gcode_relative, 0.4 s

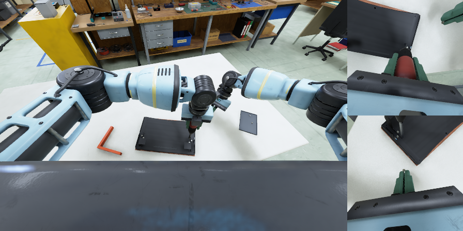R 501 -185 843, -36 39 -85, 61 79 11, 2. L 400 -86 910, -2 0 -100, -11 -99 0, 36. Base. Head 0 56. Camera 152 0 1363, 56 0 -83, 0 -100 0

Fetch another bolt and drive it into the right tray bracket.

T1 G91 G1 X-4.7 Y92.5 Z0.4 A6.0 B9.6 C-8.2 S0.0
T2 G91 G1 X0.0 Y0.0 Z0.0 A0.0 B0.0 C0.0 S0.2
